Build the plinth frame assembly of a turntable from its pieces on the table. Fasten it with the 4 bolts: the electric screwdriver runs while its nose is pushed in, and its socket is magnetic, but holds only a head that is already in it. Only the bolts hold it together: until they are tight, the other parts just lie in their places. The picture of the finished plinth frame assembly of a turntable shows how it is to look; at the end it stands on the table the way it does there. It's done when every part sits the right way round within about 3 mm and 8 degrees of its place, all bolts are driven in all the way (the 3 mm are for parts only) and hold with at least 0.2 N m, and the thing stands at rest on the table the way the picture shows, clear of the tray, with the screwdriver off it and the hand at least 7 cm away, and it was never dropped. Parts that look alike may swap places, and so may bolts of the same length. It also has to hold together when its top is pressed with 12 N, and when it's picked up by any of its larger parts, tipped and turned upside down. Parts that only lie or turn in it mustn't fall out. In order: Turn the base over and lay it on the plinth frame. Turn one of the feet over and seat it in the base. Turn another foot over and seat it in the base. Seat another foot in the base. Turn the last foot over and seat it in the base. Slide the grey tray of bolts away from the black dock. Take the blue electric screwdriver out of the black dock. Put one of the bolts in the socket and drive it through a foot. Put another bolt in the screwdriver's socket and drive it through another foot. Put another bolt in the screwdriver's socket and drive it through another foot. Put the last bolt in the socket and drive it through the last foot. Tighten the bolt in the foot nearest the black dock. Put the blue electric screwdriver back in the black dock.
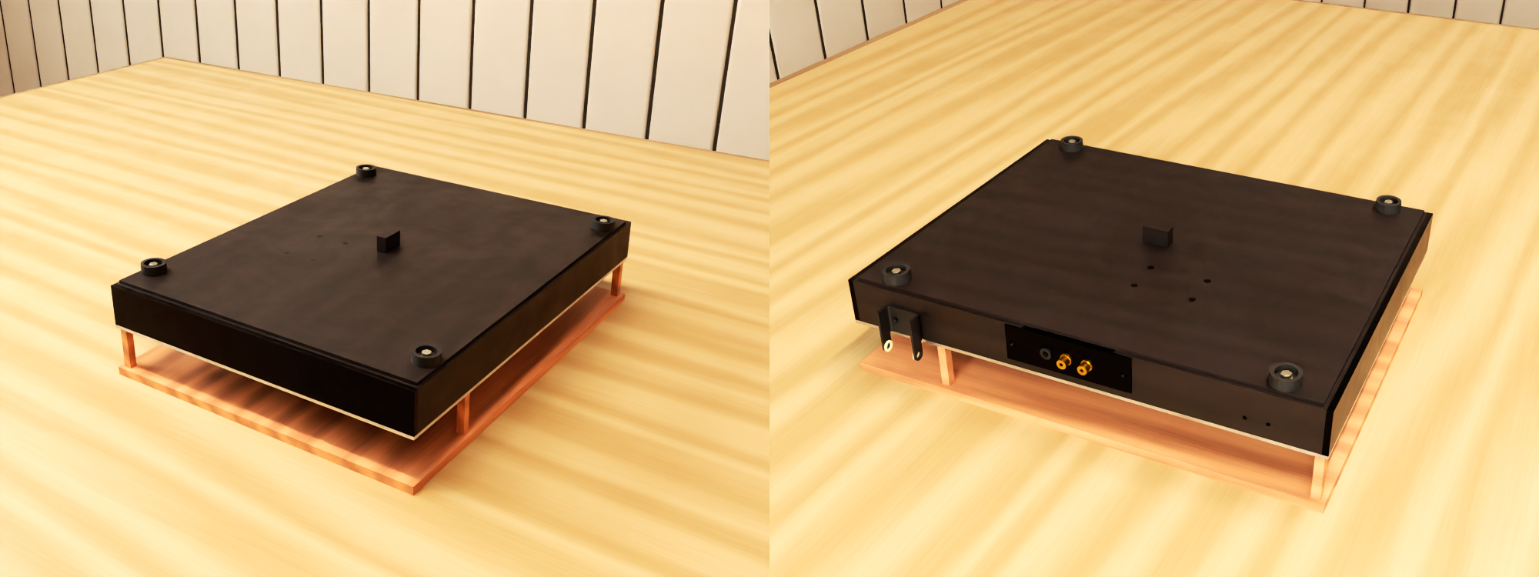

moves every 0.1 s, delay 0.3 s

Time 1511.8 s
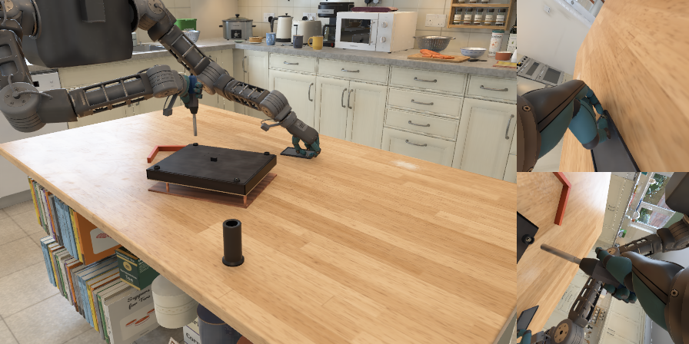C522 R455570589583532546451503587000t565596578i521532575m505529562r489531564e346561515 L539626599522593530416502554003t517467606i518439608m506457574r490460566e450570667

Lt500499500i500502500
Li500502499
Lt501496498i501504498m500500497r500500498
Lr500500497
Lm500500497r500500497
Lt500499500i500501500m500500497r500500497
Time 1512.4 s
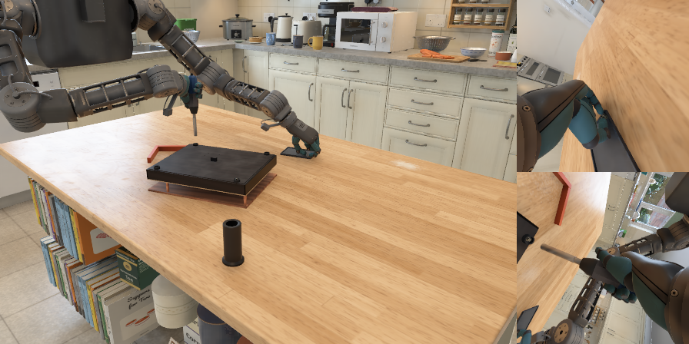C522 R455570589583532546451503587000t565596578i521532575m505529562r489531564e346561515 L539626599522593530416502554002t517466606i518441608m506457574r490460566e450570667

Lt500499500i500501500m500500497r500500497
Lt500499500i500501500m500500497r500500497
Lt500498500i500502500m500500497r500500497
Lr500499498
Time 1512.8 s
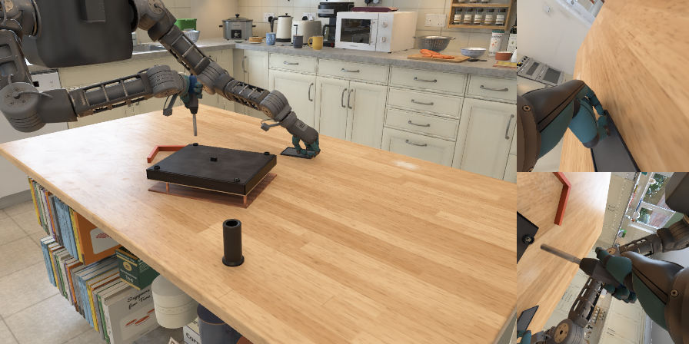C522 R455570589583532546451503587000t565596578i521532575m505529562r489531564e346561515 L539626599522593530416502554000t518463604i519444606m506457570r490460562e450570667

Lt500498500i500502500m500499498
Lt500498500r500499499
Li500502499m500499499r500499499
Lt500498499
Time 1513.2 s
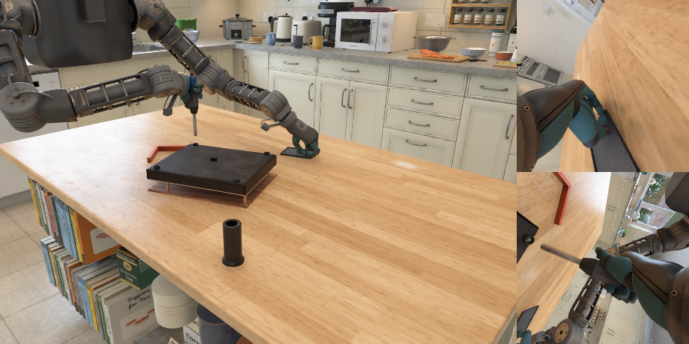C522 R455570589583532546451503587000t565596578i521532575m505529562r489531564e346561515 L539626599522593530416502554000t518461605i519445607m506457566r490459559e450570667

Li500503499m500500499
hold
hold
Lt500498499
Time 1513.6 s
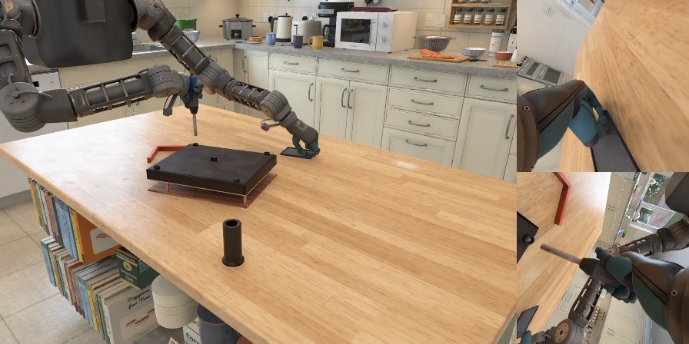C522 R455570589583532546451503587000t565596578i521532575m505529562r489531564e346561515 L539626599522593530416502554000t518460605i519446607m506455565r490458557e450570667

hold
hold
hold
hold
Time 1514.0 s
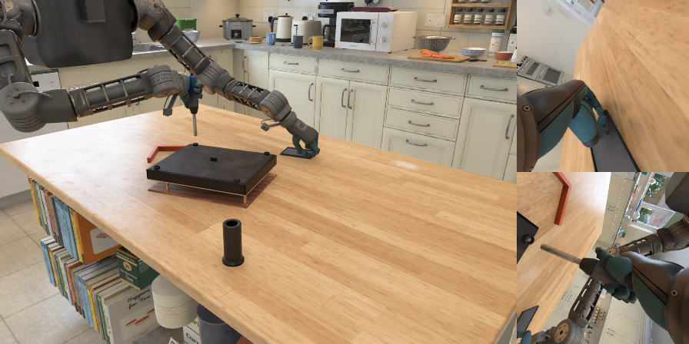C522 R455570589583532546451503587000t565596578i521532575m505529562r489531564e346561515 L539626599522593530416502554000t518461605i519446607m506456564r490458557e450570667

L500499500
L500497500
L500495500
L500492500
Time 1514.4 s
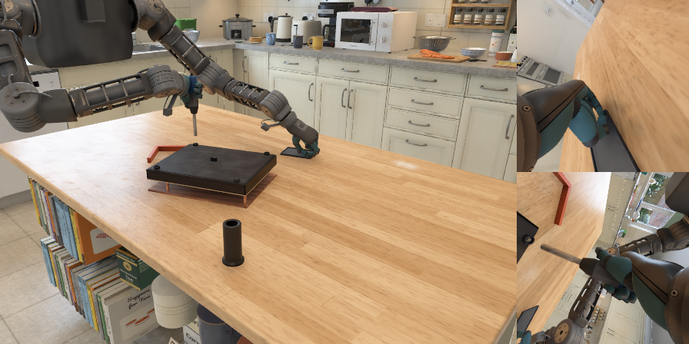C522 R455570589583532546451503587000t565596578i521532575m505529562r489531564e346561515 L539626599522593530416502554000t518460605i519446607m506456564r490458557e450570667

L501490500
L501490500
L501491499
L500494500
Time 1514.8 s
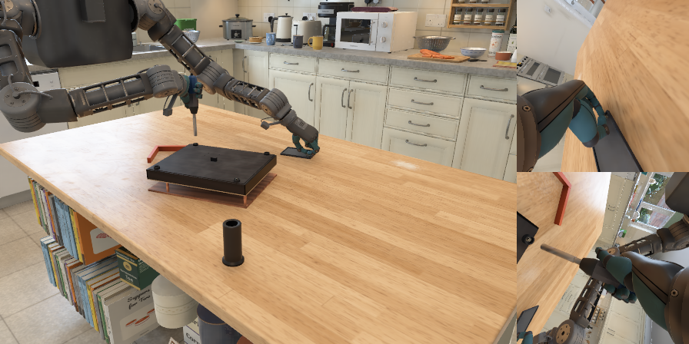C522 R455570589583532546451503587000t565596578i521532575m505529562r489531564e346561515 L538624599522593530416502554000t518460605i519446607m506456564r490458557e450569668

hold
hold
hold
hold
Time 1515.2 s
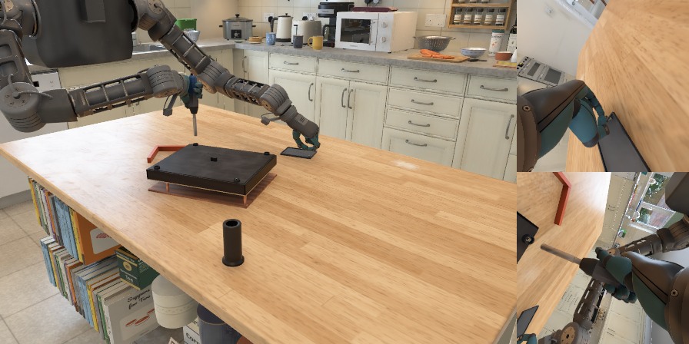C522 R455570589583532546451503587000t565596578i521532575m505529562r489531564e346561515 L539621599522593530416502554000t518460605i519446607m506456564r490458557e450569668

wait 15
Lt501498500
hold
hold
L497499500t500497499
L493498501
L486497503
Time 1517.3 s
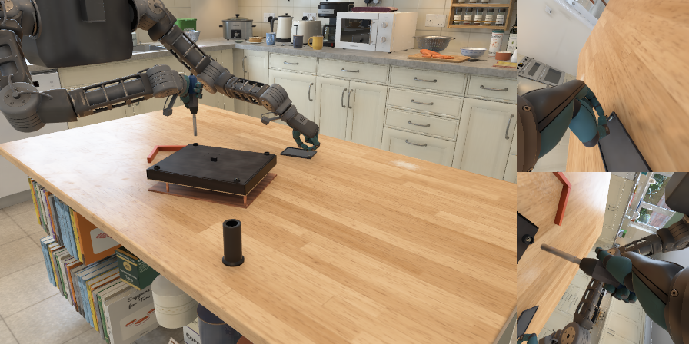C522 R455570589583532546451503587000t565596578i521532575m505529562r489531564e346561515 L539621599522593530416502554000t518461605i519446607m506456564r490458557e450569668

L481498505
L475500506498500501500
L471501507497500503500
L468501508495500504500
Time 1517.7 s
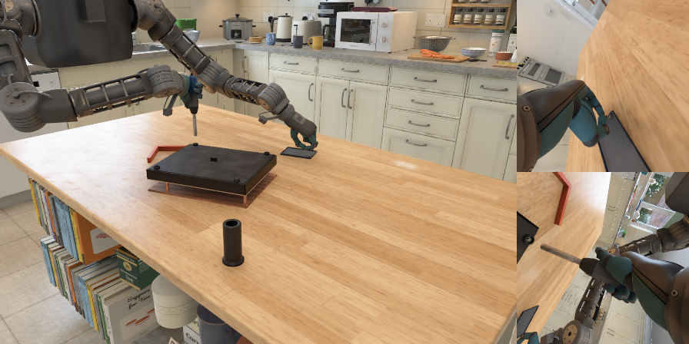C522 R455570589583532546451503587000t565596578i521532575m505529562r489531564e346561515 L536620600522593530416503554000t518460605i519446607m506456564r490458557e449570670

L469502508494500505500
L468503508493500506500e487501526
L467503507492500506500
L465502507492500506500
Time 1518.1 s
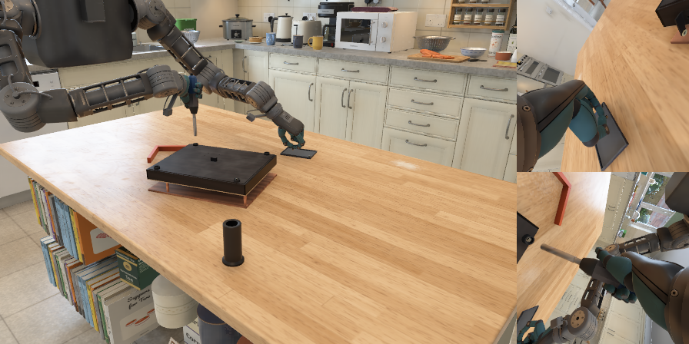C522 R455570589583532546451503587000t565596578i521532575m505529562r489531564e346561515 L524620602520594526416502554000t518460605i519446607m506456564r490458557e444572679

L465502507492500506500
L466503508493500506500
L467504508492500506500
L469504508492500506500
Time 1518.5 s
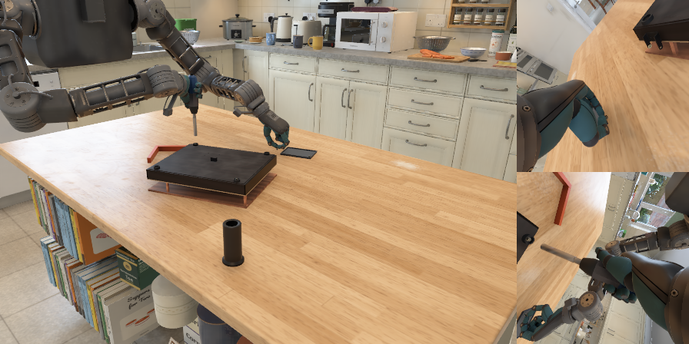C522 R455570589583532546451503587000t565596578i521532575m505529562r489531564e346561515 L510621605512598516416502554000t518460605i519446607m506456564r490458557e438572689

L471504507491499507500
L479503506490500508500
L487503504487500508500
L495504503486500509500
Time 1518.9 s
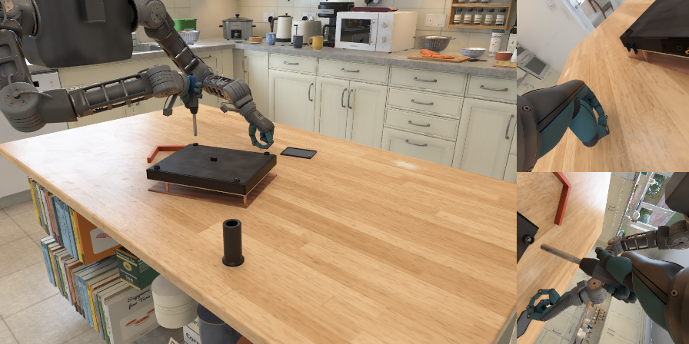C522 R455570589583532546451503587000t565596578i521532575m505529562r489531564e346561515 L496622608504600505416501554000t518460605i519446607m506456564r490458557e431572699

L498505502484500510500
L500506501484500511500
L501506501484500510500e502490511
L501505501486500509500
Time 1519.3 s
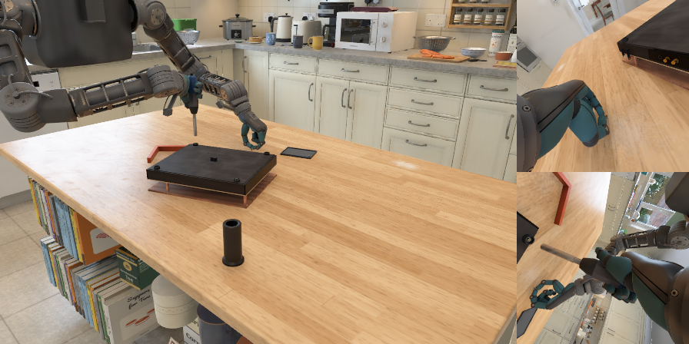C522 R455570589583532546451503587000t565596578i521532575m505529562r489531564e346561515 L489624609493599488415500553000t518460605i519446607m506456564r490458557e425570706

L501505501488500507500
L500505500492500505500
L499505500
L500503500498500501500
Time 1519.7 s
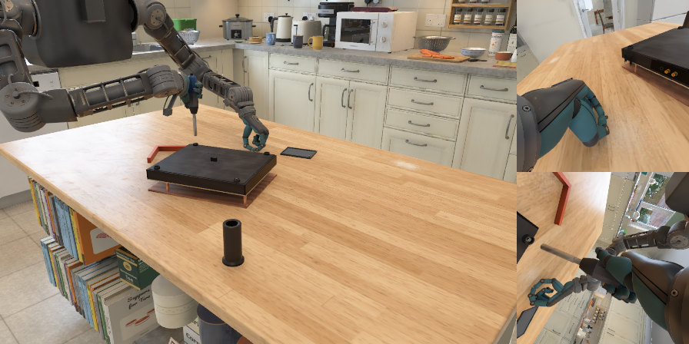C522 R455570589583532546451503587000t565596578i521532575m505529562r489531564e346561515 L489626608479592467415500553000t518460605i519446607m506456564r490458557e426566710

hold
L500501500
hold
hold
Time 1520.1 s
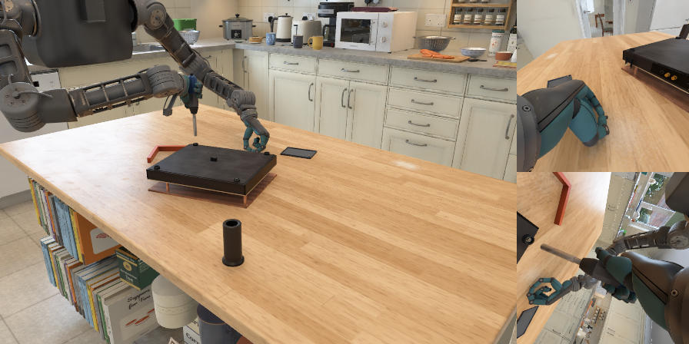C522 R455570589583532546451503587000t565596578i521532575m505529562r489531564e346561515 L489627608475589461416500554000t518460605i519446607m506456564r490458557e426566711

hold
hold
hold
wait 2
Lm500500501
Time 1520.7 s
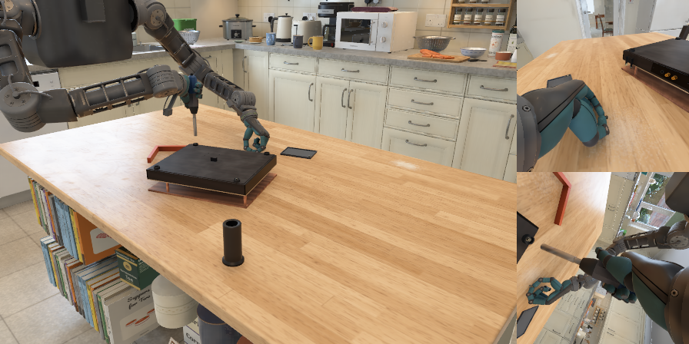C522 R455570589583532546451503587000t565596578i521532575m505529562r489531564e346561515 L489628608475588460415500553000t518460605i519446607m506456564r490458557e426566711

Lt500498499i500501499r500500501
Lt500499500i500501500m500500502r500500502
Lm500500503r500501502
Lr500501502
Lm500500503r500501502
Li500501499r500500502
Lt500499499m500500502r500500502
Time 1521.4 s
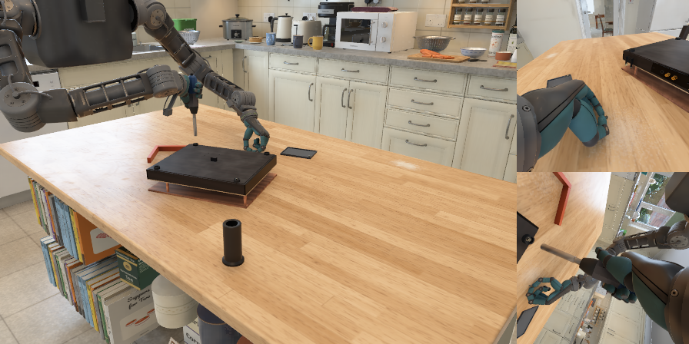C522 R455570589583532546451503587000t565596578i521532575m505529562r489531564e346561515 L489628608475588460415500553000t517460606i519445608m506456567r490458559e426566711

hold
Lm500500501
Li500501500
Lt500500501i500501500
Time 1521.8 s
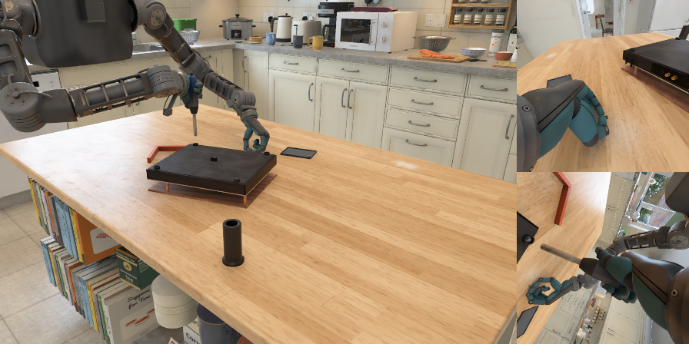C522 R455570589583532546451503587000t565596578i521532575m505529562r489531564e346561515 L489628608475588460415500553000t517460606i519445608m506456569r490459562e426566711

Lt500502500i500498500m500500499
Lt500504500i500496499
Lt500505501i499495500
Lt500503500m500500502r500500501
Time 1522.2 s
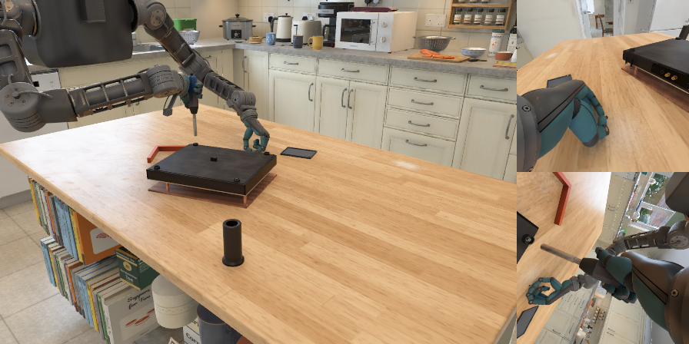C522 R455570589583532546451503587000t565596578i521532575m505529562r489531564e346561515 L489628608475588460415500553000t517461606i519445608m506456570r490459562e426566711

Lt500502500r500501502
Lm500500502r500501503
Lt500501500m500500502
L500498500m500500502
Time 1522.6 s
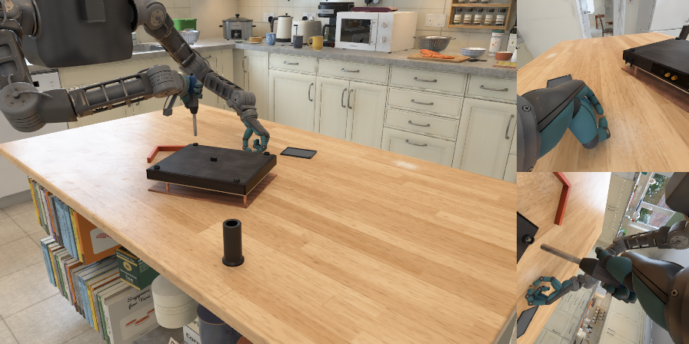C522 R455570589583532546451503587000t565596578i521532575m505529562r489531564e346561515 L489628608475588460415500553002t517465606i518440608m506456570r490459563e426566711

L500496500501500499500m500500502r500500501
L501494500503500498500m500500502
L501492500506500496500
L502492502510500493500
L503493504513499491500
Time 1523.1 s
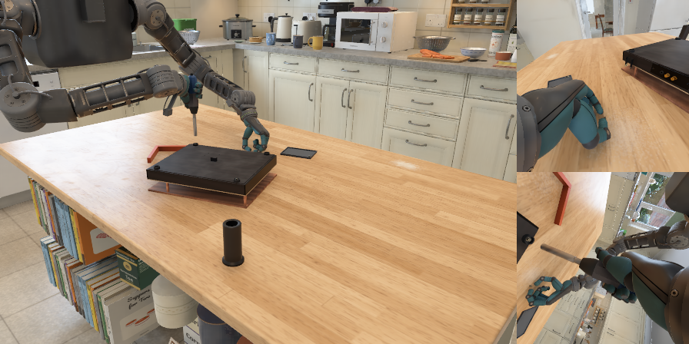C522 R455570589583532546451503587000t565596578i521532575m505529562r489531564e346561515 L489627608476589461415500553003t517466606i518440608m507456573r490460566e426566711

L504493506514499490500
L504493505514500491500
L503495504511500493500
L503496503507500495500
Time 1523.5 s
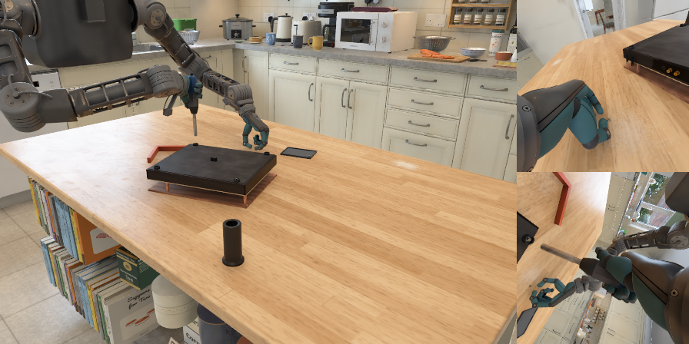C522 R455570589583532546451503587000t565596578i521532575m505529562r489531564e346561515 L490624610485595474415501553003t517466606i518440608m507457574r490460566e426566710

hold
hold
L500500500
hold
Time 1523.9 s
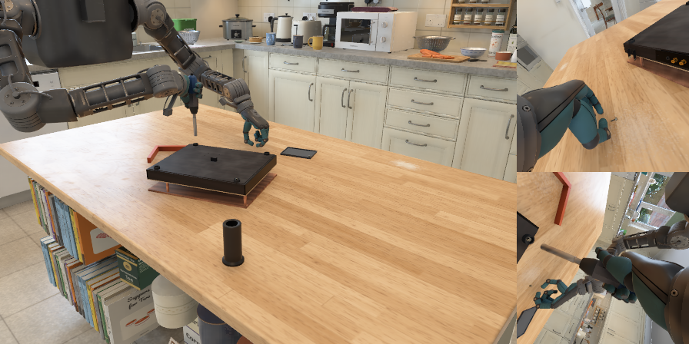C522 R455570589583532546451503587000t565596578i521532575m505529562r489531564e346561515 L492622612494599487415502553003t517466606i518440608m507457574r490460566e426567709

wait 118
L501499500500501500500
L501498500500503500500
L502498501500504500500
L503499502501505500500
L503501502500505500500
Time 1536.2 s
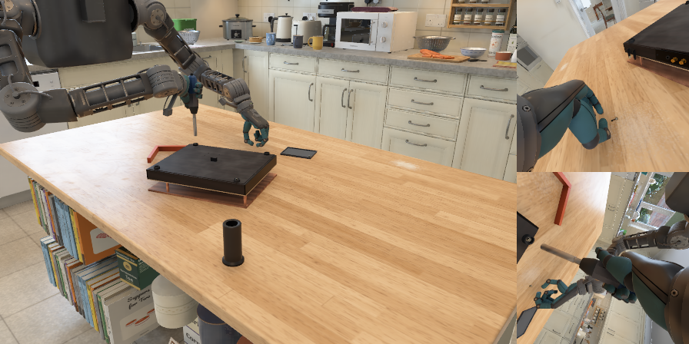C522 R455570589583532546451503587000t565596578i521532575m505529562r489531564e346561515 L491622612494599487415502553003t517466606i518440608m507457574r490460566e426567709

L503502501500505500500
L501503501500504500500
hold
hold
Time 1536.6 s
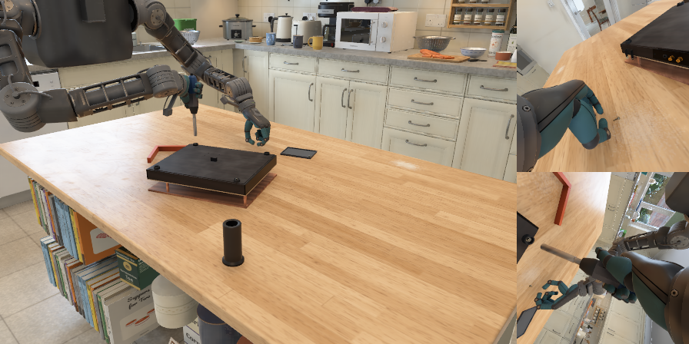C522 R455570589583532546451503587000t565596578i521532575m505529562r489531564e346561515 L493622613493599488419502559003t517466606i518440608m507457574r490460566e429564710

hold
hold
hold
hold
hold
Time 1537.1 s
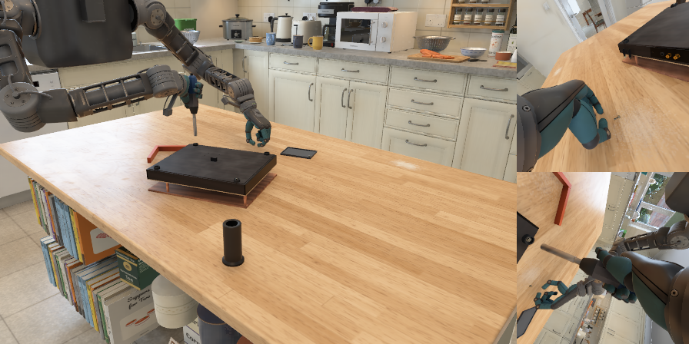C522 R455570589583532546451503587000t565596578i521532575m505529562r489531564e346561515 L493622613493599488421502562003t517466606i518440608m507457574r490460566e430563711

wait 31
L500501500
L500501499
L499502498
L498503497
L497504497500501500500
L497503497
L498503497
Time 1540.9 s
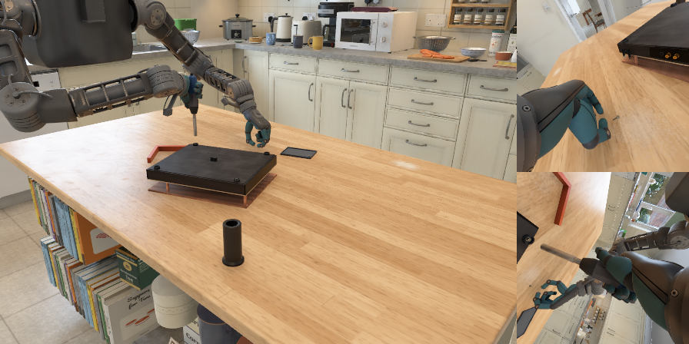C522 R455570589583532546451503587000t565596578i521532575m505529562r489531564e346561515 L492623613493599488421502562003t517466606i518440608m507457574r490460566e430564711

L497503496
L497504495
L497503495500501500500
L498503496
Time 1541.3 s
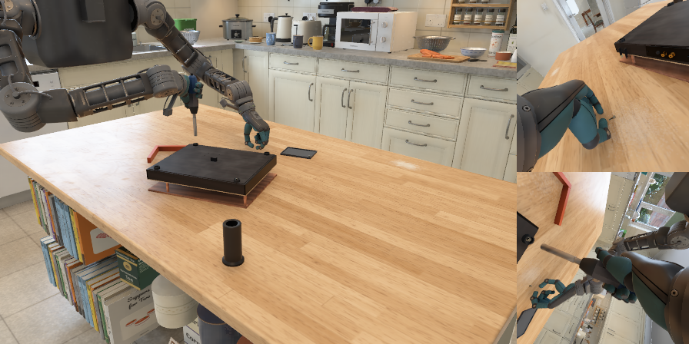C522 R455570589583532546451503587000t565596578i521532575m505529562r489531564e346561515 L491624611493599488422502562003t517466606i518440608m507457574r490460566e430565710

L499503497
L499504498
L499504499
L499504500
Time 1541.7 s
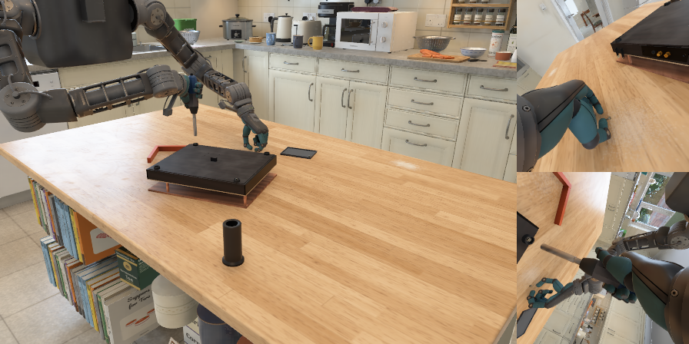C522 R455570589583532546451503587000t565596578i521532575m505529562r489531564e346561515 L490626610493599488422502563003t517466606i518440608m507457574r490460566e429566709

L499504501
L500504501
L500503500
L500503499
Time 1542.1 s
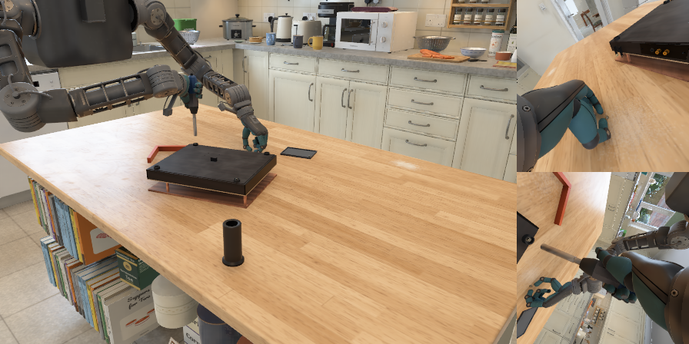C522 R455570589583532546451503587000t565596578i521532575m505529562r489531564e346561515 L490627609493599488422502563003t517466606i518440608m507457574r490460566e429567708

L500504499
L500504500
L500500500
Lt500499501
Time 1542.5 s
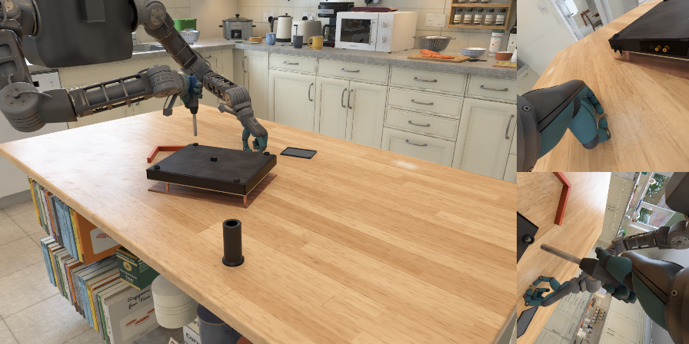C522 R455570589583532546451503587000t565596578i521532575m505529562r489531564e346561515 L490629609493599488422502563003t517466606i518440608m507457574r490460566e428567708

hold
Li500501500
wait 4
Lt500501501
hold
L500502500
L500503500
L500504500t500498499i500502499r500500499
L500504500t500496498i501505498m500500497r500500497
L500504500t500493497i501507497
L500504500m500500497r500500497
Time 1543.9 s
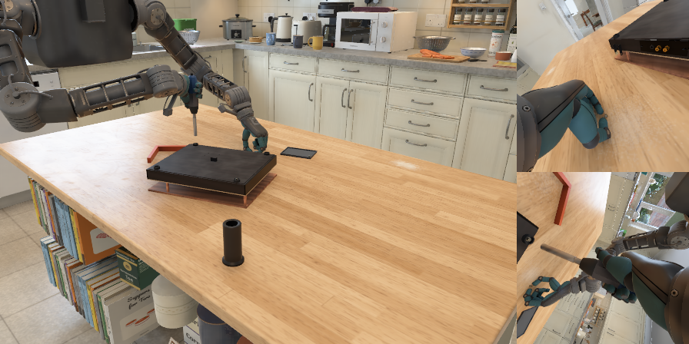C522 R455570589583532546451503587000t565596578i521532575m505529562r489531564e346561515 L490629609493599488422502563002t518466606i518440608m507457574r490460566e428567708

Lm500500497r500500497
L499503500m500500497r500500497
L499504500t500498500i500502500m500500497r500500497
L499505500t500500502i500500501m500500497r500499497
